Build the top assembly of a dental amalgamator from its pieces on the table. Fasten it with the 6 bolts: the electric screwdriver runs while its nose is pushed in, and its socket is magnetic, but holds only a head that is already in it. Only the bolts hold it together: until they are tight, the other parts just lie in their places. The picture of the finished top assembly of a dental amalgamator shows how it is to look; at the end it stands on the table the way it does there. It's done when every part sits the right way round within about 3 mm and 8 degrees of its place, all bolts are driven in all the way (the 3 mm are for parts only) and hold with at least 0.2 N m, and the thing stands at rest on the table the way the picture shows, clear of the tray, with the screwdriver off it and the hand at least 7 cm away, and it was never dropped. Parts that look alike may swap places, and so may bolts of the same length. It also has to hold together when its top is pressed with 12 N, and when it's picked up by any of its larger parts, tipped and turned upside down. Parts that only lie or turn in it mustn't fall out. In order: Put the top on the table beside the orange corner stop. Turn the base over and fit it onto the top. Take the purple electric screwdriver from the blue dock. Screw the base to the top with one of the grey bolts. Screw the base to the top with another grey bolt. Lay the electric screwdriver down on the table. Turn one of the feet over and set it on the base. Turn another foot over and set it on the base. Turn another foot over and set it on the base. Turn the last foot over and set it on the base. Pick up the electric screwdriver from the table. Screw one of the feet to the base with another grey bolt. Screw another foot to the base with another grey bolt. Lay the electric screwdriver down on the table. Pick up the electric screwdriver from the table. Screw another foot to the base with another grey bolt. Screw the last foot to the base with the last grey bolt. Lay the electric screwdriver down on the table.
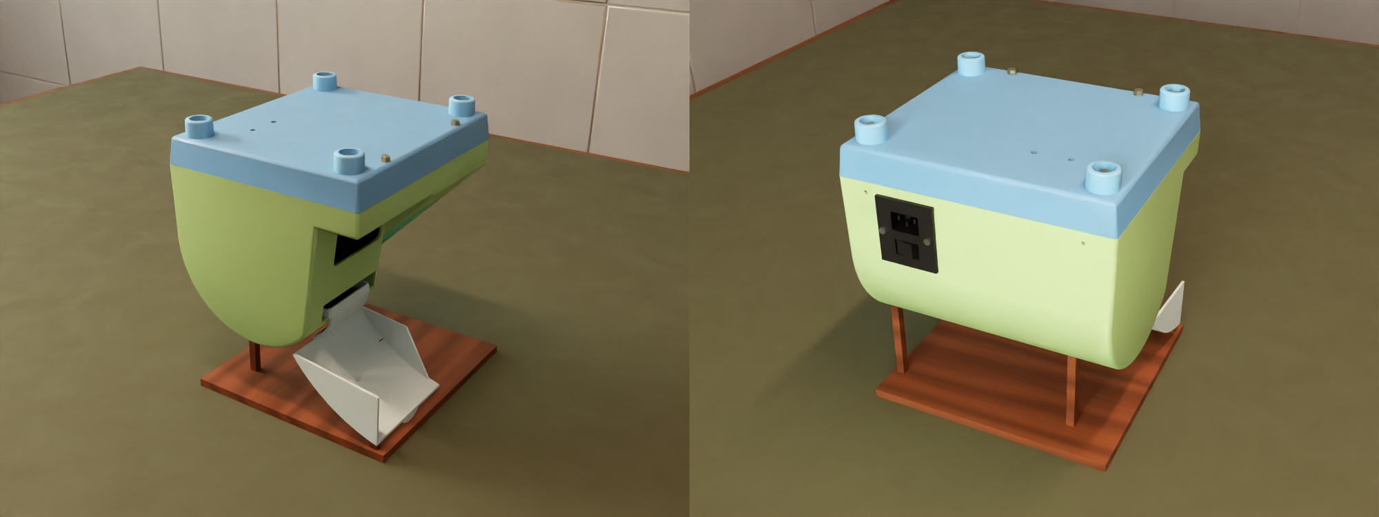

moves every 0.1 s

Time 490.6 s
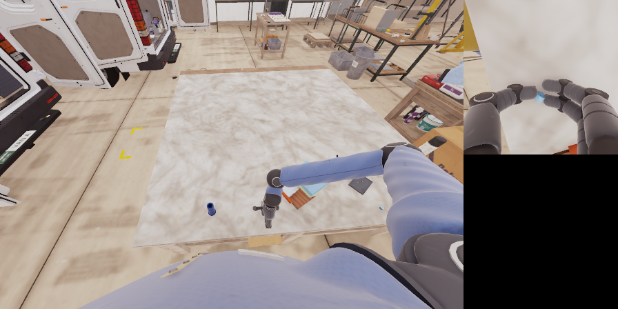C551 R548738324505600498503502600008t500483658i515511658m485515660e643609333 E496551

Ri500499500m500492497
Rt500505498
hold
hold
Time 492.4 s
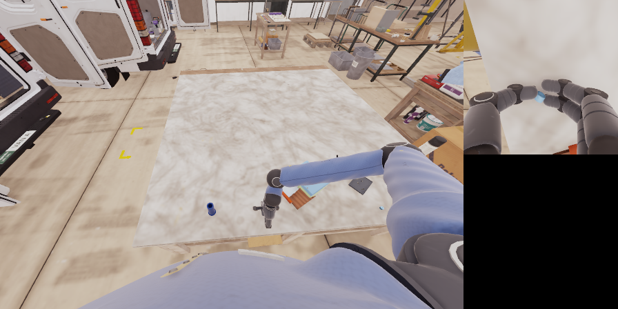C551 R548738324505600498503502600007t500483659i515510658m485515661e643609333 E496551

Rm500491495
hold
hold
Rm500492496
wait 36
Rt500505497
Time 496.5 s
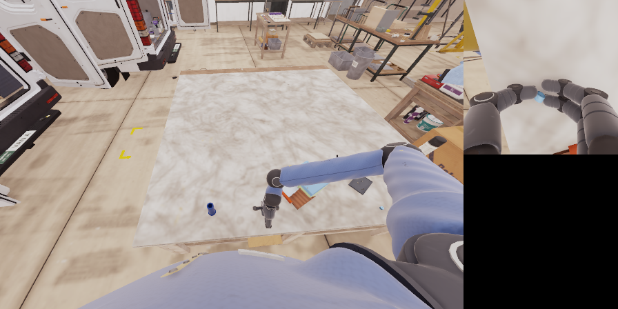C551 R548738324505600498503502600007t500483659i515510658m485515660e643609333 E496551

hold
hold
hold
Rt500504498
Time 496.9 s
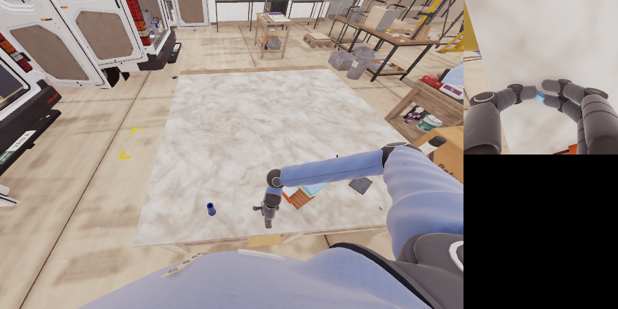C551 R548738324505600498503502600007t500483659i515510658m485515660e643609333 E496551

hold
hold
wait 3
R499496499
R500492500500500501500
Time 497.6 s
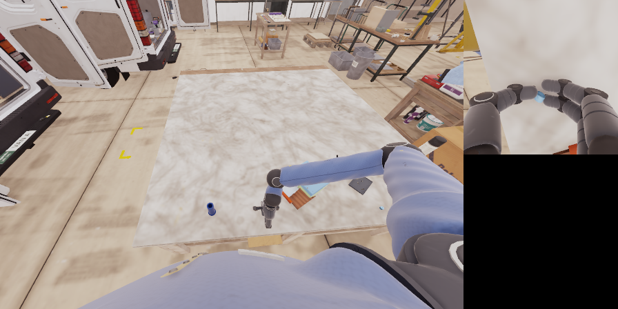C551 R548737324505600498503502600007t500483659i515510658m485515660e643609333 E496551

R501487500500499503500
R504481501500498505500
R508474502500496509500
R511470504501495512500e548465464
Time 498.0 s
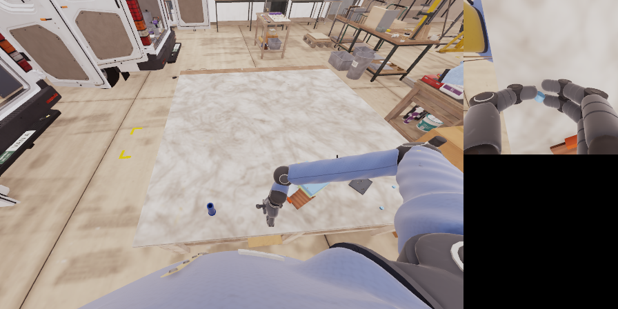C551 R550730324497600498500502600007t500483659i515510658m485515660e653603327 E496551

R515468504501494514500e552457456
R517468504500493516500
R519468505500492517500
R521468504501492518500
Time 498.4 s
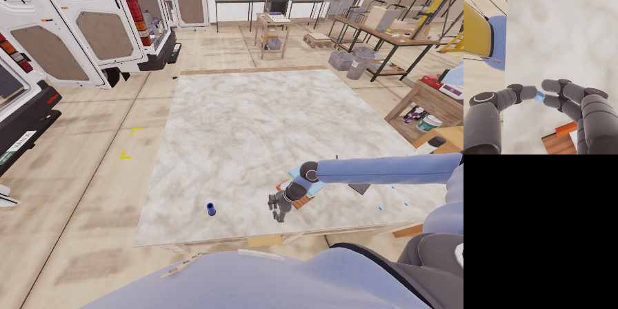C551 R555719326479598498491500600007t500483659i515510658m485515660e672587308 E496551

R524465505501493519500
R527464506501493519500
R529464508501492520500
R530465508500491520500
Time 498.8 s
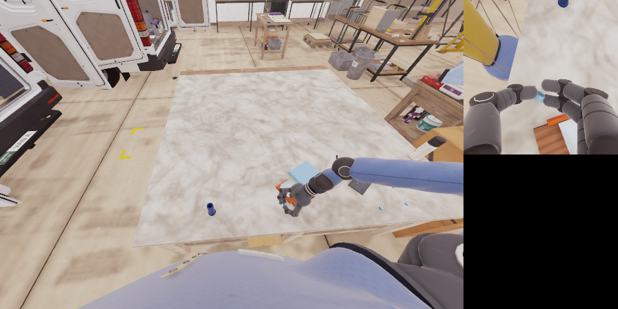C551 R567703329452588495479494597007t500483659i515510658m485515660e686572283 E496551

R531466510500491520500
R532466512501491521500
R534468512501491522500
R534471511500491522500
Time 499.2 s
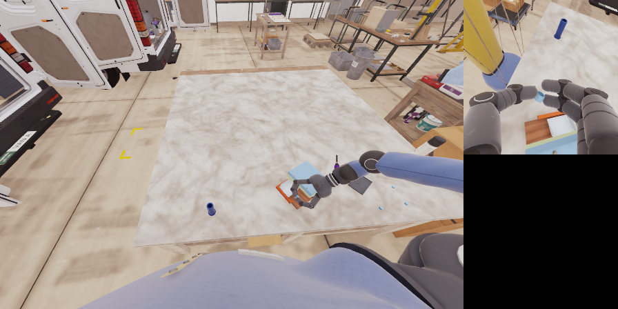C551 R580688334430571489469484594007t500483659i515510658m485515660e690563268 E496551

R534475510500490523500
R533479510500489524500
R531484509500489524500
R527490508500489524500
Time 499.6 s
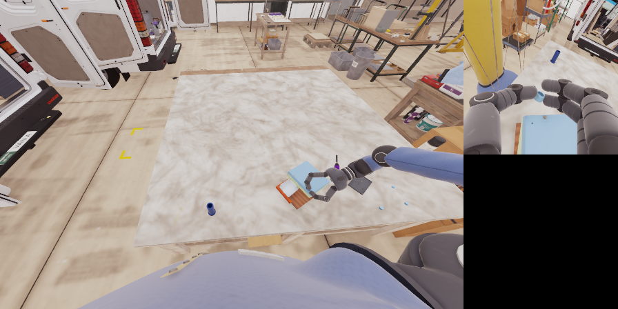C551 R594679338413545477462472588007t500483659i515510658m485514660e690564271 E496551

R521498507500491521500e487519543
R514505505500492517500
R508509503500494512500
R503511501500497507500
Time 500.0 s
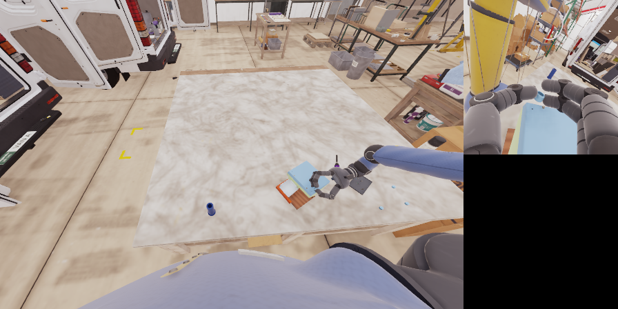C551 R601680340408522468461461584007t500483659i515510658m485514660e685571285 E496551

R500510499500498503500
R499507498
R498503499
hold
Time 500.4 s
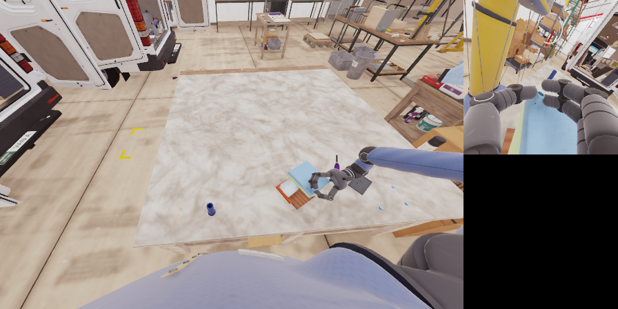C551 R602683340408520466461460583007t500483659i515510658m485514660e683574290 E496551

hold
hold
hold
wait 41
R498501498
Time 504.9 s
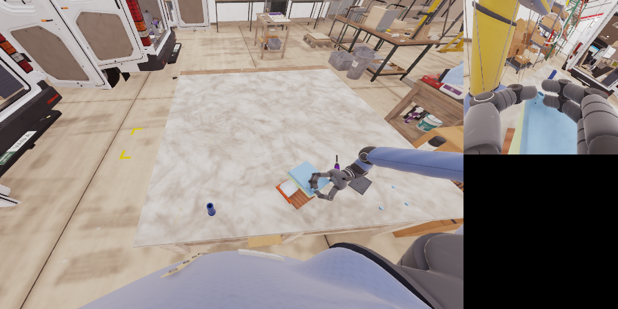C551 R602683340408520466461460583007t500483659i515510658m485514660e683574290 E496551

R497503498
R497504498
R497504499
R497504499
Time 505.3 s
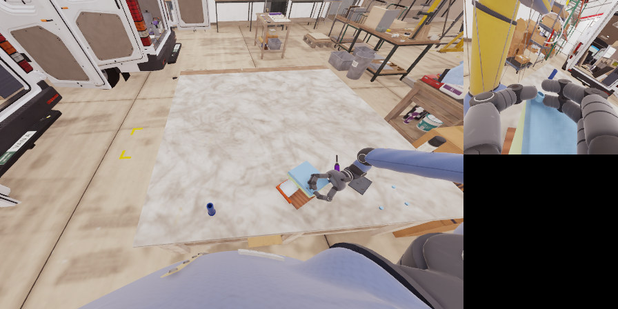C551 R601686340408520466461460583007t500483659i515510658m485514660e682575291 E496551

R497503499
R498501499
R499498499
hold
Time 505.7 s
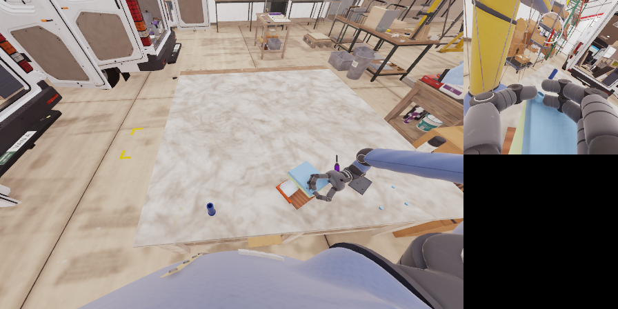C551 R601686340408520466461460583007t500483659i515510658m485514660e682575292 E496551

hold
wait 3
Rm500493497
Rt500502499m500497499
Rt500499500m500501500
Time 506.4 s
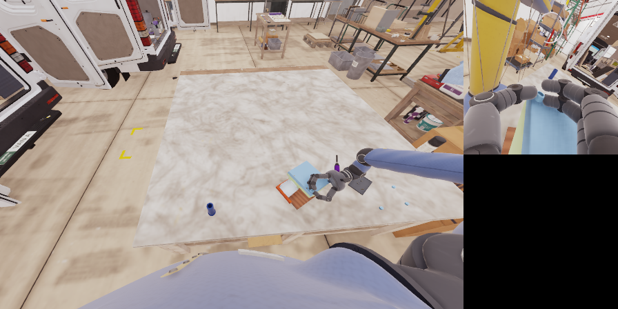C551 R601686340408520466461460583007t500483659i515510658m485515660e682575291 E496551

Rt500498500i500502500m500502500
Rt500497500i500504500m500503499
Rt500496499i500505500m500503499
Rt500492500i500511501m500508500
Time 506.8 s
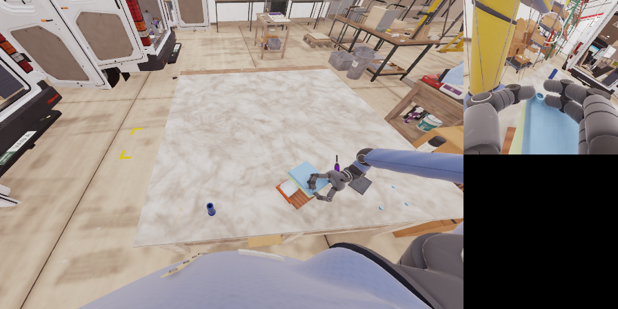C551 R601686340408520466461460583015t500479659i515514658m485518660e682575291 E496551

Rt500494500i500510502
Ri500508501
Ri500504501
hold
hold
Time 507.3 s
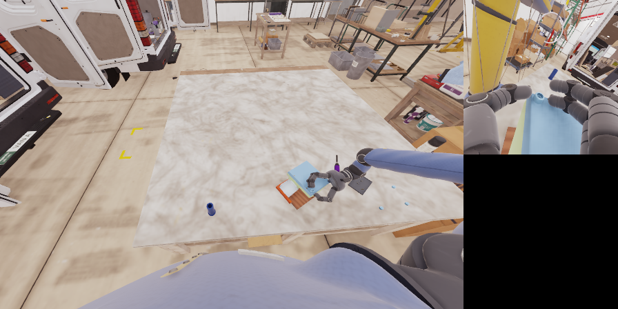C551 R601686340408520466461460583029t500473659i515524660m485524660e682575291 E496551

hold
Ri500501500
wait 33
R498497498
R498494498
R498488499
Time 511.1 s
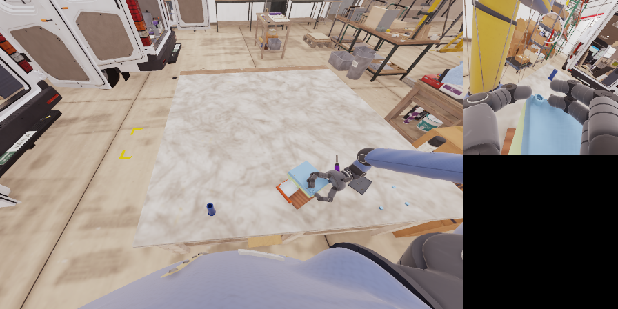C551 R601685340408520466461460583029t500473659i515525660m485524660e682575291 E496551

R499481499
R499477499
R499475498
R499479498
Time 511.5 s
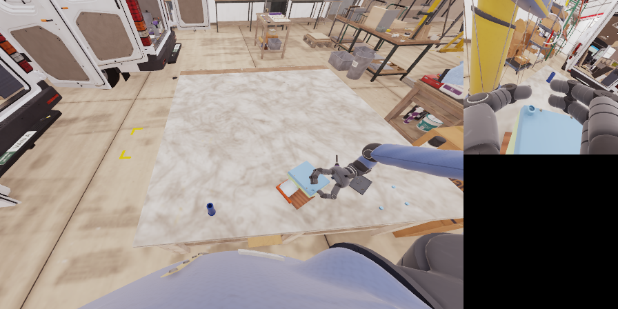C551 R601676340408520466461460583029t500473659i515525660m485524660e685571286 E496551

R498484499
R498490499
hold
hold
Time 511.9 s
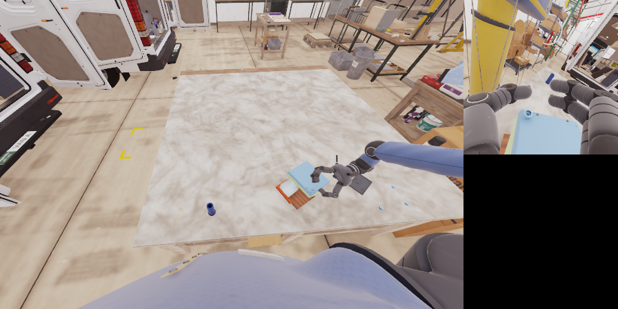C551 R601673340408520466461460583029t500473659i515525660m485524660e685569284 E496551

R498499499
hold
hold
hold
B500497500
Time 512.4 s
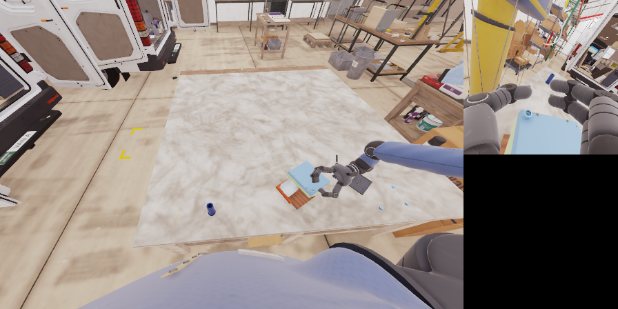C551 R601673340408520466461460583029t500473659i515525660m485524660e685569285 E496551

B500493500
B500489500
B501485500
B501482500
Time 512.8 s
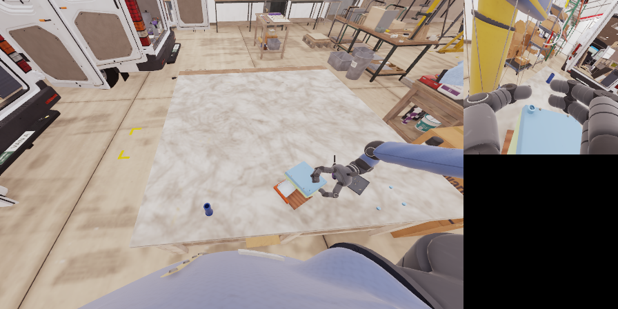C551 R601673340408520466461460583029t500473659i515525660m485524660e685569285 E496551

B501478500
B500475500
B501471499
B501468499
